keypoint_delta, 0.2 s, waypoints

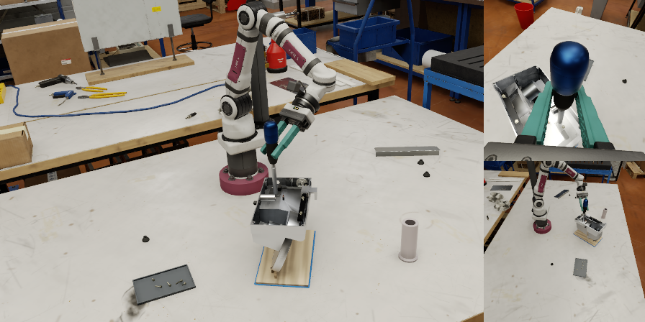R 20 529 1095, -65 54 -54, -64 0 77, 30. Camera 818, -4 45 89, 99 10 0

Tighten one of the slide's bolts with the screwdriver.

R500500500481499523519499477
